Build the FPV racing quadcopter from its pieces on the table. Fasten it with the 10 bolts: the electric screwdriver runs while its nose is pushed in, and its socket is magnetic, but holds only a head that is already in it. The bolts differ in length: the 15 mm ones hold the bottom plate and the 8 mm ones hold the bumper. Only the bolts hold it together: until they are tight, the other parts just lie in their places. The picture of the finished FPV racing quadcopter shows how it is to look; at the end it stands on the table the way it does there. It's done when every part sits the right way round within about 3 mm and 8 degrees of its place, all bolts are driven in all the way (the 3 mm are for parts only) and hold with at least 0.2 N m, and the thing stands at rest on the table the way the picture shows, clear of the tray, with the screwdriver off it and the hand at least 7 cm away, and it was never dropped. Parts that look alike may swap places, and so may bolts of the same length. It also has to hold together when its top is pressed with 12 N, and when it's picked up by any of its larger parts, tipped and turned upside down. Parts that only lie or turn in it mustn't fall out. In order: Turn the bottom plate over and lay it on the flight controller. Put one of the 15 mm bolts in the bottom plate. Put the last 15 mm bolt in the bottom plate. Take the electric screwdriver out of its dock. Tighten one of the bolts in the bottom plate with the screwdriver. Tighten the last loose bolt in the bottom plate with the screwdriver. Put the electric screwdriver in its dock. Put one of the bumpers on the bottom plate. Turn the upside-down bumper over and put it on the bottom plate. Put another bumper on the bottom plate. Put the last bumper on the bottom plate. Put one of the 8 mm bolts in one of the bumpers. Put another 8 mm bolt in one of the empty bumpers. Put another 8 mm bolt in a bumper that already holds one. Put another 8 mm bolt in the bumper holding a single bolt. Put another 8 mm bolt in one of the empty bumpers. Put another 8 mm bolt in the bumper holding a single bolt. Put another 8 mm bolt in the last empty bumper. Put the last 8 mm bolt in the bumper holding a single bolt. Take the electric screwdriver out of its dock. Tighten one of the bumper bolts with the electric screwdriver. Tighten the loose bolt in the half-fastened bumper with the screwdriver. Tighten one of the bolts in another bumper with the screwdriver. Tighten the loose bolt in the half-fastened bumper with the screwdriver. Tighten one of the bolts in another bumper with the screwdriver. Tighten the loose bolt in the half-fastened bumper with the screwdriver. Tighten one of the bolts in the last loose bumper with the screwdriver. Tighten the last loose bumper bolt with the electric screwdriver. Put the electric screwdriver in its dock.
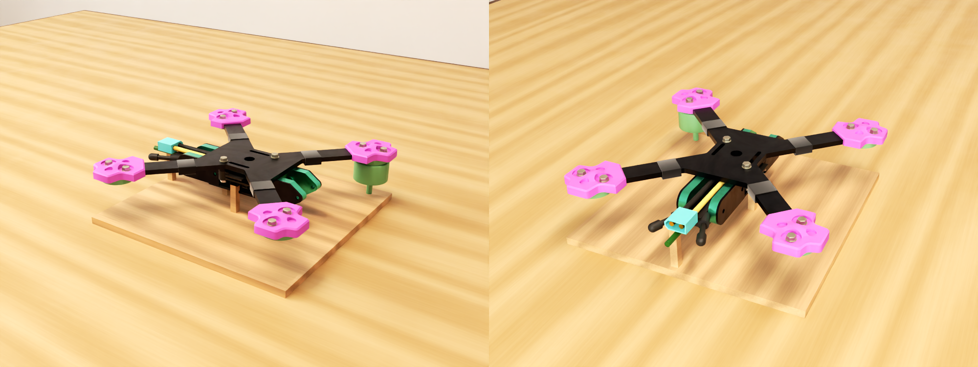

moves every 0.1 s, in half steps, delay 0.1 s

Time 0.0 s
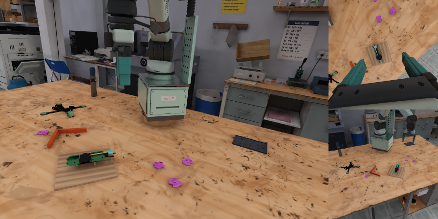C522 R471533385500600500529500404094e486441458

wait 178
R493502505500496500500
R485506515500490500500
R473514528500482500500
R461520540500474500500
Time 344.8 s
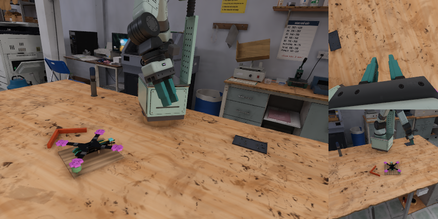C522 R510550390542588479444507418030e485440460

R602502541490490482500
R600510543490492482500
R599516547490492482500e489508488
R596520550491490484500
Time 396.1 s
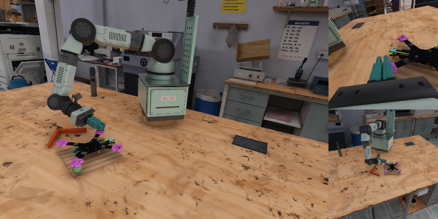C522 R440598433590531470468500405006e409505477

R494502501491500475500
R496502501494500479500
R496500501495500485500
hold
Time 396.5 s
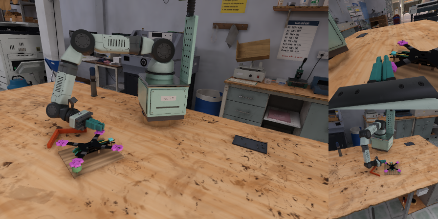C522 R439598433594514469469500405006e408516479

hold
hold
hold
hold
hold
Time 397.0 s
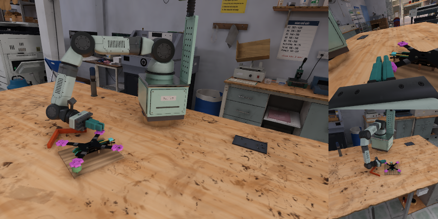C522 R439598433594513469469500405006e408518480

R500502500500502500515
R500502500500502500505
R500502500500500500500
hold
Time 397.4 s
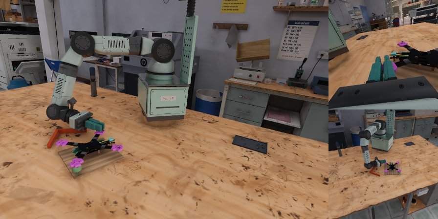C522 R439598433594512468468500405011e407518480

hold
hold
hold
hold
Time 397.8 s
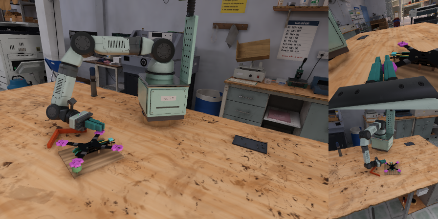C522 R439598433594512469469500405011e408518480

hold
hold
hold
hold
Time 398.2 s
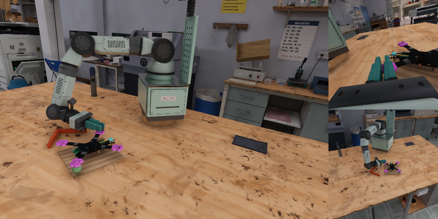C522 R439598433594512469469500405011e408518480

hold
hold
hold
hold
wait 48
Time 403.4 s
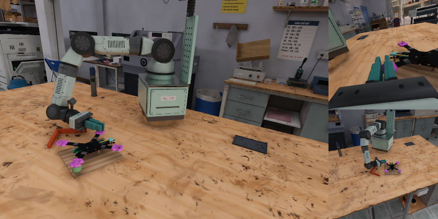C522 R439598433594512469469500405011e408518480

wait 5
R500498500
R502494500
R508486498500498502500
R518478496501496504500
R539472490504492507500
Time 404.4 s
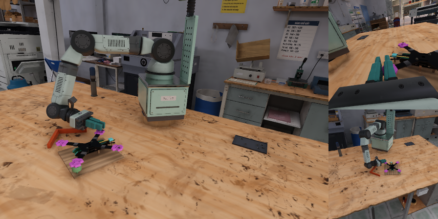C522 R440596433594513470469500405011e408517480

R561472488504488511500
R583474485504482518500
R593478487504478520500
R604482489504476522500
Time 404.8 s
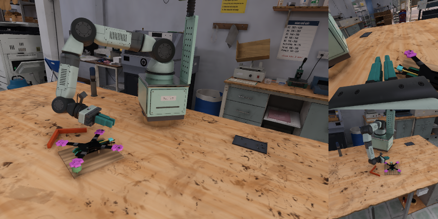C522 R454591430595523479479500402011e411505474

R607484495503474524500
R604486501501474526500
R593486506501476524500
R556492505501486514500e508478500
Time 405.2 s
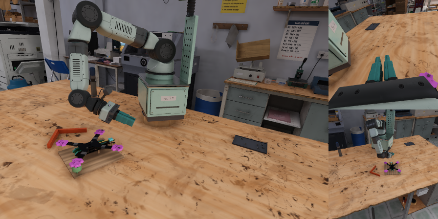C522 R476588430592539496496499400011e420490463

Re468516545
Re447540570
Re453546569
Re457552568
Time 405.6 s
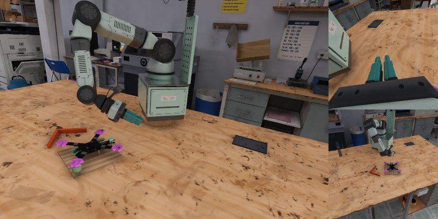C522 R480587430590543501501500400011e415493472

R500500500e460556567
Re466562566
Re470566563
Re476570562
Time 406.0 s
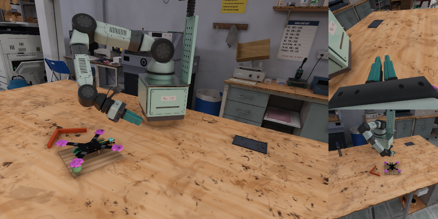C522 R481587430590543500501499400011e407505485

Re481576559
R500500500500500500519e487582558
R523498502501492506500e496548519
R562496502499482516500
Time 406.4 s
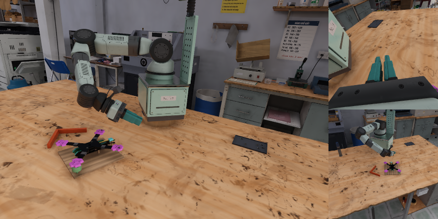C522 R481587430590543501501500400011e405517494

R591496504497474525500e517452411
R599496507497472527500
R597500505495472527500
R595504503493472526500
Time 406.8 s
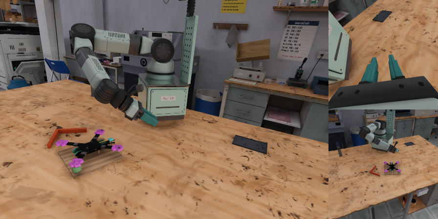C522 R501587431578560517521500402030e410507474

R596508501493472526500e570444374
R598510499491472526500
R599512494489472525500
R599514494488474523500
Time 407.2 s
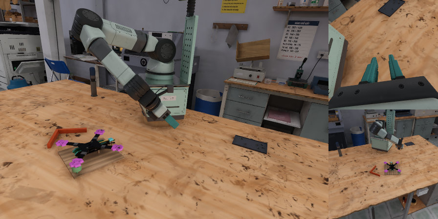C522 R521589431561574527541499409030e428495448

R603516496488474523500e640452392
R606516497488474523500
R604518498487476519500
R606520499487478519500e657472438
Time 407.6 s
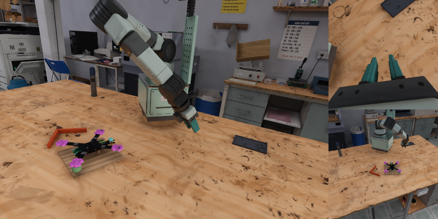C522 R542592431544585530557500418030e458487428

R605520503487478517500
R604520508485480515500
R602522512486480513500
R601524516486480513500
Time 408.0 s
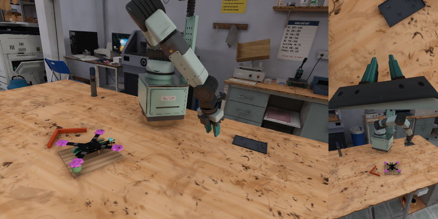C522 R564597432530592527569500427030e490483421

R598524521486482513500e640502505
R597524525486482513500
R600526531486482511500
R600528533485482509500
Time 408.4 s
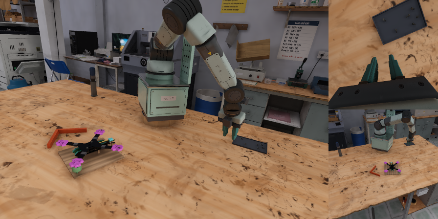C522 R584602438518596522578500437030e519485424

R590528533487484509500
R582528532489486508500e598526533
R562522526491490506500
R540514518493494504500
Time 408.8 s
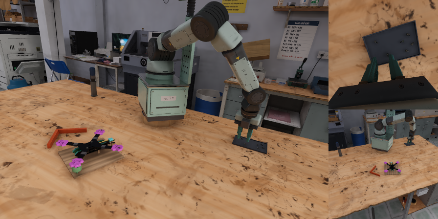C522 R601608444510598516584500445030e539489430

R520508510
R509502504498498500500
hold
hold
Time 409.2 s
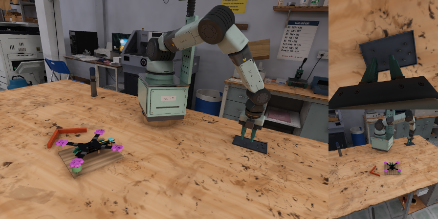C522 R603609445509599514585500447030e543490432

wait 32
R500502500500500500480
R500504498
R500506498
R498506498
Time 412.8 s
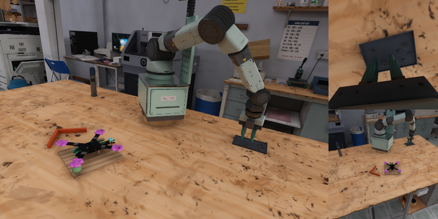C522 R603609445509599514585500447029e543490432

R498508500500498500500
R498510500
R500510500
R500510500
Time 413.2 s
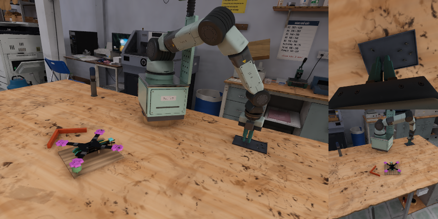C522 R603611445509599514585500447010e543491432

R502508500
R502508500
R500506500
R498506500
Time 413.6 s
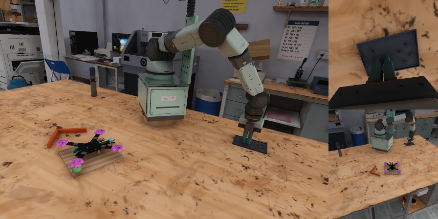C522 R603612445509599514585500447010e544493432

R500504500
R500504500
R500504500
R500504500
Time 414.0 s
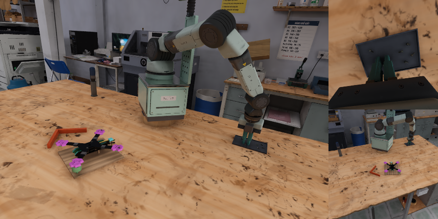C522 R603613445509599514585500447010e544493432

R500504500
R500500500
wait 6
R500500500500500500490
hold
hold
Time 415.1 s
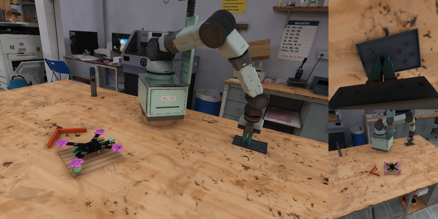C522 R603614445509599514585500447009e544493432

hold
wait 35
R500496500
R498492498
R495486493500502498500
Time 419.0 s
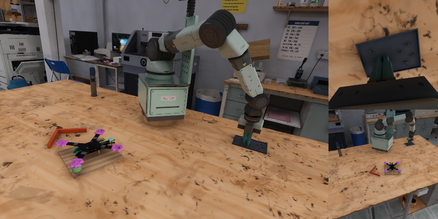C522 R603613445509599514585500447006e544493432

R489482486499506496500
R478478472501512494500
R463478458500520490500
R447476441499526486500
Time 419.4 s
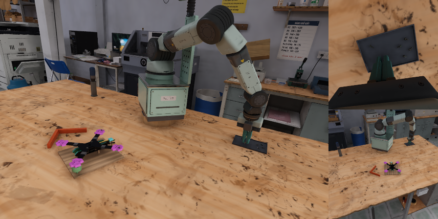C522 R600609441513598513582497442006e538488430

R436478435500530482500
R434480434500532482500
R430482435500532482500
R431482438498532482500
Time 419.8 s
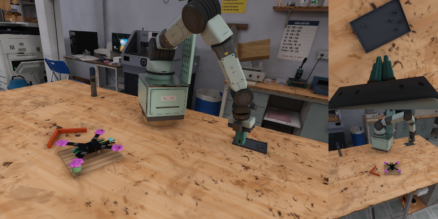C522 R587605428528596509566487426006e522480427

R425484442498532482500
R424486448498532482500
R419488451500532482500
R422486457500532482500
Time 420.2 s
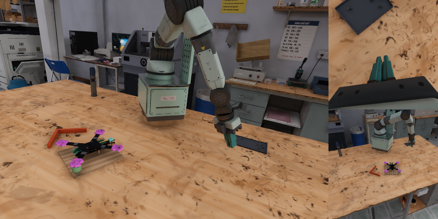C522 R571601416541591500545479413006e506476425

R423486460498532482500e423490501
R419486461498532482500e424490505
R419488463500532482500
R418488466500532482500
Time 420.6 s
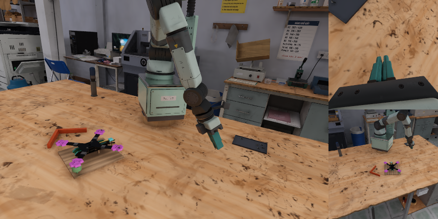C522 R555598407551585489522474406006e489475425

R419488473498532482500
R416488478498532482500
R413490483500534482500e413506522
R413492485500532482500
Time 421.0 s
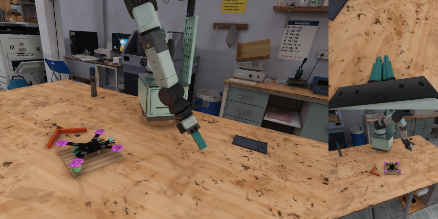C522 R540596402557579477499473404006e474475428

R411494485498532482500
R412494489498532482500e411516534
R417494492498532482500
R415492495498532482500
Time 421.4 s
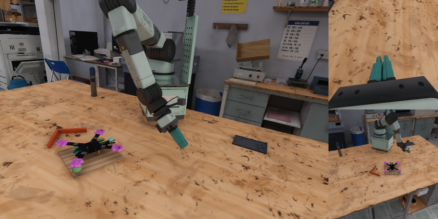C522 R520594399560570462471475408006e452479436

R414492499500532482500e418518549
R415492503500532482500
R416496507500532482500
R415498511498534482500e430522559
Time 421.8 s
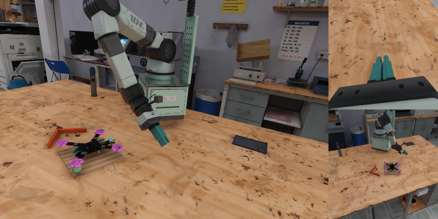C522 R504593399559563449450479416006e439481444

R417500515498532482500
R420500520498532482500e443522560
R421502524498532482500
R422502528498532482500
